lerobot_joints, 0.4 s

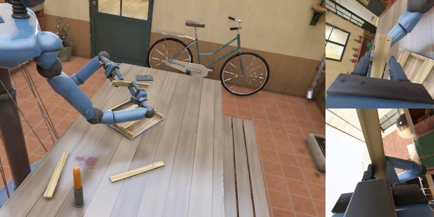R joints 16 27 67 112 -103 30, 580 -147 259, 0 94 34, -34 32 -88, 34. L joints -19 23 111 62 -91 67, 488 -135 299, 0 -94 -35, -34 33 -88, 50. Torso joints 598. Base. Camera -210 -1428 1065, 54 65 -54, 81 -58 12
{"right_j1.pos": 15.7, "right_j2.pos": 27.3, "right_j3.pos": 66.8, "right_j4.pos": 111.7, "right_j5.pos": -103.1, "right_j6.pos": 29.7, "right_grip.pos": 36, "left_j1.pos": -19.2, "left_j2.pos": 23.3, "left_j3.pos": 110.8, "left_j4.pos": 62.1, "left_j5.pos": -91.1, "left_j6.pos": 67.3, "left_grip.pos": 53, "t1.pos": 597.9, "forward.pos": 0.0, "left.pos": 0.0, "turn_left.pos": 0.0}

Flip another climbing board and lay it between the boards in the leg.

{"right_j1.pos": 15.6, "right_j2.pos": 27.2, "right_j3.pos": 66.9, "right_j4.pos": 111.7, "right_j5.pos": -103.0, "right_j6.pos": 29.7, "right_grip.pos": 0, "left_j1.pos": -19.9, "left_j2.pos": 23.3, "left_j3.pos": 110.3, "left_j4.pos": 61.6, "left_j5.pos": -90.3, "left_j6.pos": 67.1, "left_grip.pos": 11, "t1.pos": 597.9, "forward.pos": -0.1, "left.pos": 0.0, "turn_left.pos": 0.0}
